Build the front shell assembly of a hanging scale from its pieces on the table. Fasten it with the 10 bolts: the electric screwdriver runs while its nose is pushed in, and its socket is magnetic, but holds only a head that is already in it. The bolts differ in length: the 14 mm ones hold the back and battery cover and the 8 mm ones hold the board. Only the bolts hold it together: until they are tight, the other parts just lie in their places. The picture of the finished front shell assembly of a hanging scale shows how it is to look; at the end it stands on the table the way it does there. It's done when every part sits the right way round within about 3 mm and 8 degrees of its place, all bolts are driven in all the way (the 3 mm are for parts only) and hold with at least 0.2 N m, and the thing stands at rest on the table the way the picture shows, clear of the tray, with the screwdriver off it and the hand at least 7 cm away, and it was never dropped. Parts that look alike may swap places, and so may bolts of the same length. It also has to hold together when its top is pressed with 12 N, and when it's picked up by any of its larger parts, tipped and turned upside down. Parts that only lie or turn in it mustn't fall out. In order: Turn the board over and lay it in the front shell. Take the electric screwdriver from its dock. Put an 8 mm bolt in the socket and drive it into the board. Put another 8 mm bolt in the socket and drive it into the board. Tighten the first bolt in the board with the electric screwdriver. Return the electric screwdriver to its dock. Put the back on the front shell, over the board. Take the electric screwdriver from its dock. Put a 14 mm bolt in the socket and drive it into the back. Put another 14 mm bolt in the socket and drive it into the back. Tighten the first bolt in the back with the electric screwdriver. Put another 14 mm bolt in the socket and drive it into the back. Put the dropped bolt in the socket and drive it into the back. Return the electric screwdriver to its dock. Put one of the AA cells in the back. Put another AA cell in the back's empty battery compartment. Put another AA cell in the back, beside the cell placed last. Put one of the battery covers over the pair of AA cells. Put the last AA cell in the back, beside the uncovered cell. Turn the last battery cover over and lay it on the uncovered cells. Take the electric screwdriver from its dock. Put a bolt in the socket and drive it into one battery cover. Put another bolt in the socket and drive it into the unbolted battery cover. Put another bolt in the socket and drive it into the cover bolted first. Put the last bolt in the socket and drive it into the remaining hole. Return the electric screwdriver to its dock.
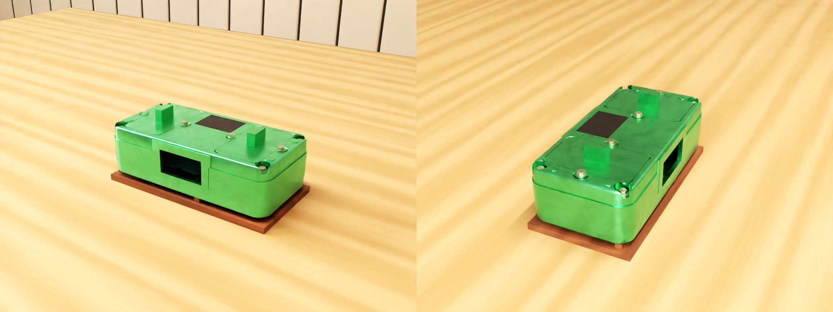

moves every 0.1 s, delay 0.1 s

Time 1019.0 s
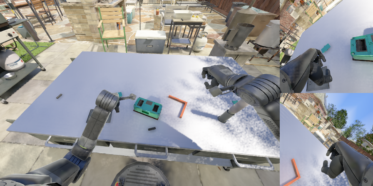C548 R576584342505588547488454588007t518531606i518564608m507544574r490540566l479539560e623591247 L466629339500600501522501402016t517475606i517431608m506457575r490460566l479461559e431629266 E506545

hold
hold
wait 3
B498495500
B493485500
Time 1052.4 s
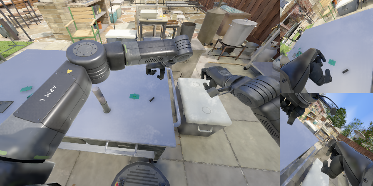C548 R576586343505588547488454588007t518531606i518564608m507544574r490540566l479539560e622592247 L520592363500600502570502429016t517475606i517431608m506456574r490460566l479461559e463541316 E506545

R497517500 L498553500e501536502
R497519501 L497554499
R496520501 L497552499e501543498
R496518500 L496549499
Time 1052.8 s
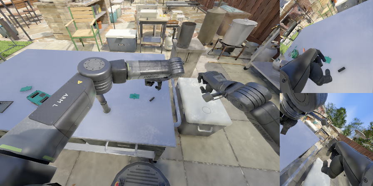C548 R575594344505588546488454588007t518531606i518564608m507544574r490540566l479539560e621595245 L519615363499600502570502429016t517475606i517431608m506456574r490460566l479461559e463554316 E506545

R497515499 L496546498
R498512499 L497541498e503532493
R498509499500499500500 L498532499
R498505499 L498522499
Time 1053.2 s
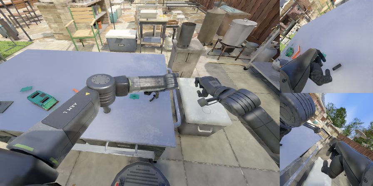C548 R575601344505588547488454588007t518531606i518564608m507544574r490540566l479539560e620599242 L518634363499600502570502429016t517475606i517431608m506456574r490460566l479461559e464569315 E506545

L498511500
hold
hold
hold
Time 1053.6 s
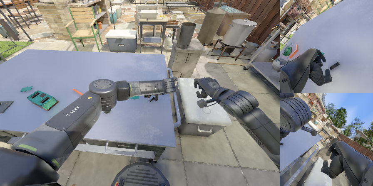C548 R574602344504588547487454588007t518531606i518564608m507544574r490540566l479539560e620599241 L518638363500600502570502429016t517475606i517431608m506456574r490460566l479461559e464574313 E506545

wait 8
L499502499
L499507500
L499515500500499500500e504515495
L498520500
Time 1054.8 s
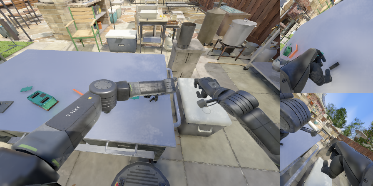C548 R574602344504588547487454588007t518531606i518564608m507544574r490540566l479539560e620599241 L518639363500600502570502429016t517475606i517431608m506456574r490460566l479461559e465574313 E506545

L498521499
L499515500
L499510499
hold
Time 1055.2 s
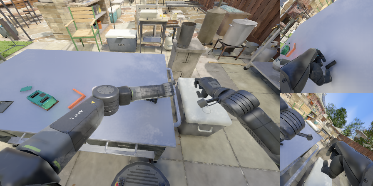C548 R574602344504588547487454588007t518531606i518564608m507544574r490540566l479539560e620599241 L517647363499600502571502429016t517475606i517431608m506456574r490460566l479461559e466580311 E506545

hold
hold
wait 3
Lt501495500i501505500
hold
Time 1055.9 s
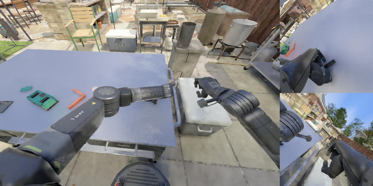C548 R574602344504588547487454588007t518531606i518564608m507544574r490540566l479539560e620599241 L518648363499600502571502429016t517475606i517431608m506456574r490460566l479461559e466580311 E506545

Li501505500
Li500505500
Lt500499500i500505500
Lt500498500i500505500
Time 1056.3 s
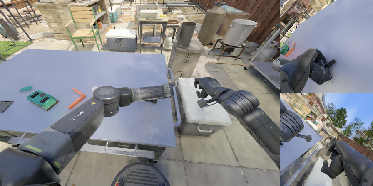C548 R574602344504588547487454588007t518531606i518564608m507544574r490540566l479539560e620599241 L517648363499600502571502429007t518470606i518438608m506456574r490460566l479461559e466580311 E506545

Lt500497500i501505500
Lt500496500i501505500
Lt500496500i501505500
Lt500500499i500501499
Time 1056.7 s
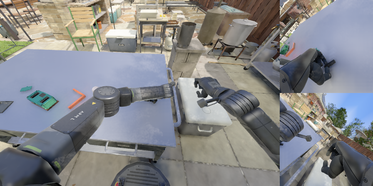C548 R574602344504588547487454588007t518531606i518564608m507544574r490540566l479539560e620599242 L517648363499600502571502429002t517467607i519444609m506456574r490460566l479461559e466580311 E506545

Lt501497497i501505496m500500498r500499499l500500499
Lt501493495i501508494m500500497r500500497l501500497
Lt501491495m500500497
Lt500490495i502510495m500500497r500500497l501499497
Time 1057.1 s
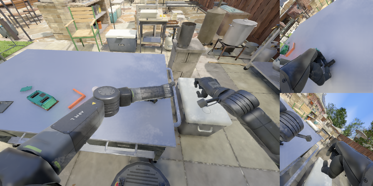C548 R574602344504588547487454588007t518531606i518564608m507544574r490540566l479539560e620599241 L517648363499600502571502429002t518467606i519444608m506456572r490460564l479461557e466580311 E506545

Lm500500497r500500497l500500498
Lm500500497r500500497l500500498
Lm500500497r500500497l500500498
Lm500500497r500499497l500499498
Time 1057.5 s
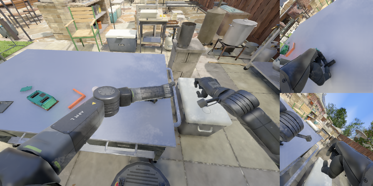C548 R574602344504588547487454588007t518531606i518564608m507544574r490540566l479539560e620599242 L518648363499600502571502429001t518466607i519444608m507456568r490460560l479461554e466580311 E506545

Lm500500497l500499498
Lm500500497r500499498l500499498
hold
L499496500m500499498r499499499l500499499
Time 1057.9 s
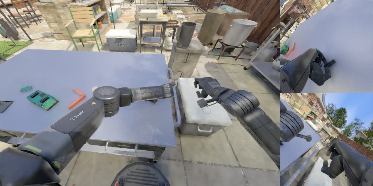C548 R574602344504588547487454588007t518531606i518564608m507544574r490540566l479539560e620599242 L518648363499600502571502429001t518466607i519444608m507456564r490459557l479459552e466580311 E506545

L500491500r499499499
L500483500
L499475499t501491495r500499499
L494468503500501500500
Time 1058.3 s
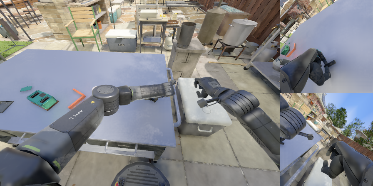C548 R574602344504588547487454588007t518531606i518564608m507544574r490540566l479539560e620599241 L518644363500600502571502429002t518466606i519444609m507455563r490458556l478458551e466579311 E506545

L485467509498503501500r500499499
L474469517497505503500
L464474523496506505500
L457478528496507505500
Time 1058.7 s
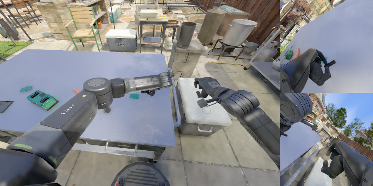C548 R574602344504588547487454588007t518531606i518564608m507544574r490540566l479539560e620599242 L513633367498600500568502427002t518466606i519444608m507455563r490457556l478458551e460573315 E506545

L454481529496508505500e473482507
L455482528496508506500
L455480528496508506500
L458482527496507505500
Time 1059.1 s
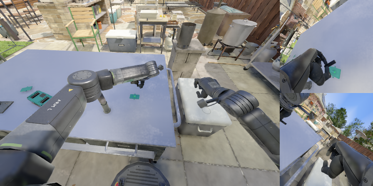C548 R574602344504588547487454588007t518531606i518564608m507544574r490540566l479539560e620599241 L493625380488599494559502419002t518466606i519444608m507455563r490457556l478458551e449566318 E506545

L461483525497507505500
L469487519497505504500
L479491512498504503500
L488494506
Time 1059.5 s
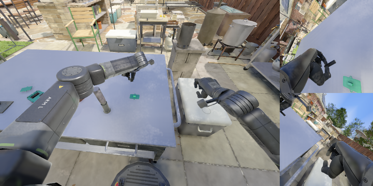C548 R575602344504588547487454588007t518531606i518564608m507544574r490540566l479539560e620599241 L479619389482598490552501414002t518466606i519444608m507455563r490457556l478458551e443562318 E506545

hold
hold
Li502510494
hold
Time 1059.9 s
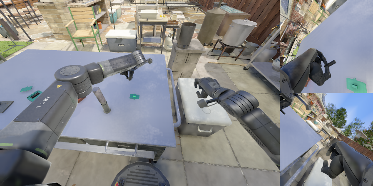C548 R575602344504588547487454588007t518531606i518564608m507544574r490540566l479539560e620599241 L477618390481598490551501414002t518466606i519444608m507455563r490457556l478458551e442562318 E506545

hold
hold
B501502504
B502508515
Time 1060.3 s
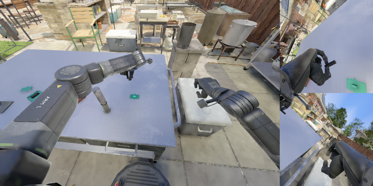C548 R574602344504588547487454588007t518531606i518564608m507544574r490540566l479539560e620599241 L477618390481598490551501414001t518466606i522445609m507455563r490457556l478458551e442562318 E506545

R498499500 B504515529
Lt501492496i498510493 B506522542
B508528553
Lt502492496 B508533563
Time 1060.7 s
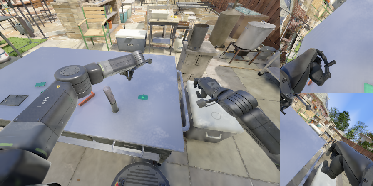C548 R574602344504588547487454588007t518531606i518564608m507544574r490540566l479539560e618599242 L477618390480598490551502414001t518466606i521444609m507455563r490457556l478458551e440562319 E506545

Li502509494 B509536571
B509539575
B510540576
B509540576
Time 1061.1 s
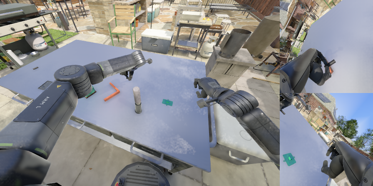C548 R574602344504588547487454588007t518531606i518564608m507544574r490540566l479539560e619599241 L477618390481598490551501414001t519466606i519445608m507455563r490457556l478458551e441562318 E506545

B509539575
B509536569
Lt500492496 B508531561
B507526550
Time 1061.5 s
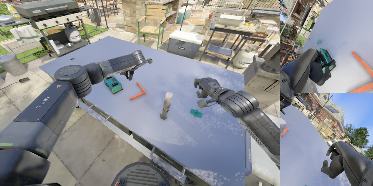C548 R575602344504588546487454588007t518531606i518564608m507544574r490540566l479539560e622599237 L478618390481598490551501414001t519466606i519445608m507455563r490457556l478458551e446562319 E506545

B505519538
B503513525
Li502510494 B501506512
hold
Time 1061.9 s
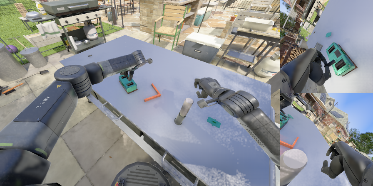C548 R575602344505588546487454588007t518531606i518564608m507544574r490540566l479539560e621599240 L478618390481598490551501414001t519466606i519445608m507455563r490457556l478458551e443562318 E506545

hold
hold
hold
hold
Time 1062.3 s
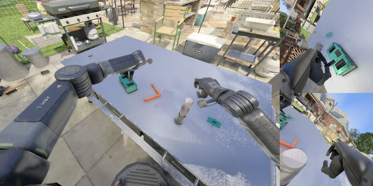C548 R574602344504588547487454588007t518531606i518564608m507544574r490540566l479539560e620599241 L477618390481598490551501414001t519466606i519445608m507455563r490457556l478458551e441562318 E506545

hold
hold
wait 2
Lt500492497
hold
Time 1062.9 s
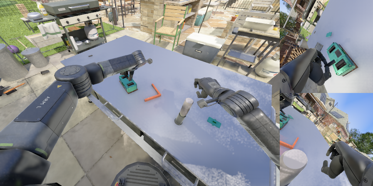C548 R574602344504588547487454588007t518531606i518564608m507544574r490540566l479539560e620599241 L478618390481598490551501414001t519466606i519445608m507455563r490457556l478458551e442562318 E506545

Li502510493
hold
L499500499
L499503499
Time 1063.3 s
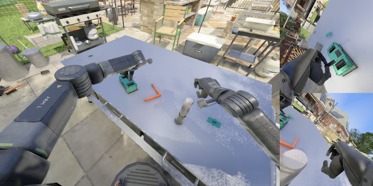C548 R574602344504588547487454588007t518531606i518564608m507544574r490540566l479539560e620599241 L478618390481598490551501414001t519466606i519445608m507455563r490457556l478458551e442562318 E506545

L499508499
L499516498
L500521498
L500518498
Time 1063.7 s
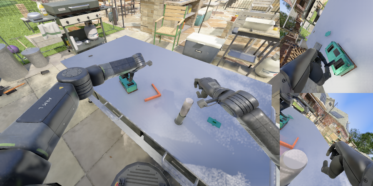C548 R574602344504588547487454588007t518531606i518564608m507544574r490540566l479539560e620599241 L478622390481598490551501414001t519466606i519445608m507455563r490457556l478458551e442564318 E506545

L500511498
L499504499
Lt499492497
L499499499
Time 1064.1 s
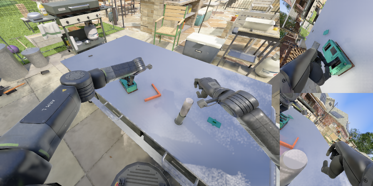C548 R574602344504588547487454588007t518531606i518564608m507544574r490540566l479539560e620599241 L478628389481598490551501414001t518466606i519445608m507455563r490457556l478458551e443567318 E506545

hold
hold
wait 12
L499500499500500499500
L499501500501500498500
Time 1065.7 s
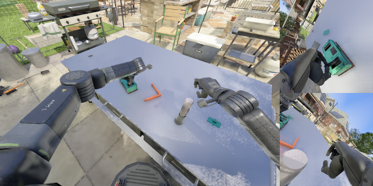C548 R574602344504588547487454588007t518531606i518564608m507544574r490540566l479539560e620599241 L478628389481598490551501414001t518466606i519445608m507455563r490457556l478458551e443567318 E506545

L498503500503501495500
L498505499505502491500
L497507499506503488500
L498507499506503488500
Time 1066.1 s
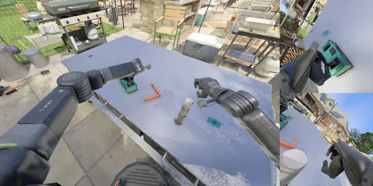C548 R574602344504588547487454588007t518531606i518564608m507544574r490540566l479539560e620599241 L478629390487599494550501413001t518466606i519445608m507455563r490457556l478458551e438568317 E506545

L499507499504502492500
L500509499502501496500
L500509500501500498500
L501506500
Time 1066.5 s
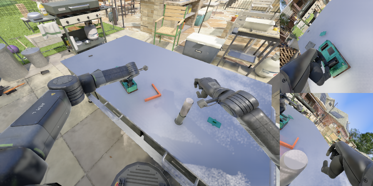C548 R575602344504588547487454588007t518531606i518564608m507544574r490540566l479539560e620599241 L478632390498600500547501412001t518466606i519445608m507455563r490457556l478458551e431571316 E506545

L502503500501500499500
L502501500501500498500t500493497
L501501500502500497500e497499500
L499501500504500494500
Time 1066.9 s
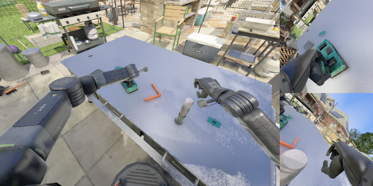C548 R575602344504588547487454588007t518531606i518564608m507544574r490540566l479539560e620599241 L479635390500600501547501412001t518466606i519445608m507455563r490457556l478458551e432572316 E506545

L499501499504500493500
L499501499503500494500
L500500499502500496500
hold
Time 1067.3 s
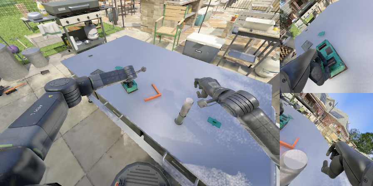C548 R575602344504588547487454588007t518531606i518564608m507544574r490540566l479539560e620599241 L479635390508600505547501412001t517466606i519445608m507455563r490457556l478458551e427573315 E506545

hold
hold
hold
Li502510493
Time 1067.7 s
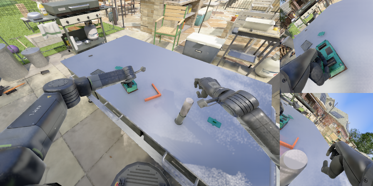C548 R575602344504588547487454588007t518531606i518564608m507544574r490540566l479539560e620599241 L479635390510599506548501412001t517466606i519445608m507455563r490457556l478458551e427573315 E506545

hold
Lt500497499i501505497
L499499499t500501500i500500501
Li500499500
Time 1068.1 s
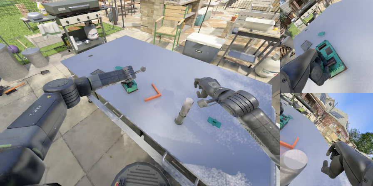C548 R575602344504588547487454588007t518531606i518564608m507544574r490540566l479539560e620599241 L479635390510599506548501412001t517466606i519445608m507455563r490457556l478458551e427573315 E506545

Lt500502500i500498500
Lt500503500i500498499
Lt500504500i500497499
Lt500506502i499494500m500501505r500501502l500501503
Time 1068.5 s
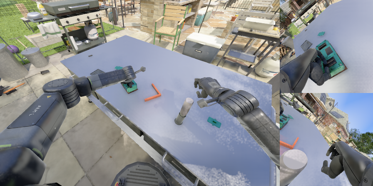C548 R575602344504588547487454588007t518531606i518564608m507544574r490540566l479539560e620599241 L479635390510599506547501412004t517467605i519442608m507455563r490457556l478458551e426573314 E506545

Lt500506501m500502507r500502506
L500499499m500502508r500501505l501502506
Lt500505502m500500506
Lt500503501m500499504r500500502l500500503
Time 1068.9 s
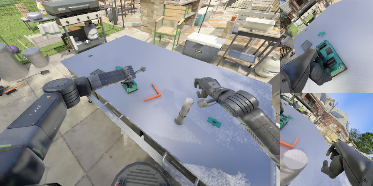C548 R575602344504588547487454588007t518531606i518564608m507544574r490540566l479539560e620599241 L479635390510599506547501412010t517472606i518437608m507457571r490459561l479460556e426573315 E506545

L499497499r500500502l500500502
L499493499t500502501m500500502r500500502l500500502
L499485499t500500501r500500502
L498477499t500496500r500500502
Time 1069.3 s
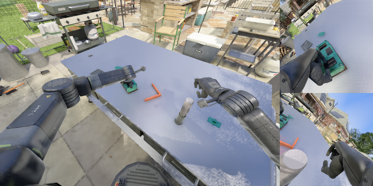C548 R575602344504588547487454588007t518531606i518564608m507544574r490540566l479539560e620599241 L479634390510599506547501412013t517474607i518436608m507457574r490459563l478461559e426573314 E506545

L498474499t500495499
L499478499r500501501
L500485499t500498500r500501501
hold
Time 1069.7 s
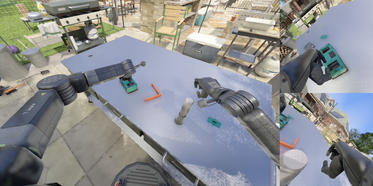C548 R575602344504588547487454588007t518531606i518564608m507544574r490540566l479539560e620599241 L479625390510599506547501412008t517469606i518436608m507457574r490459565l478461559e425569315 E506545

hold
hold
hold
L499499499
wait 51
R500500500t500495500i499504499 L498498498501501500500
R502502501499501500500 L496497496502502501500
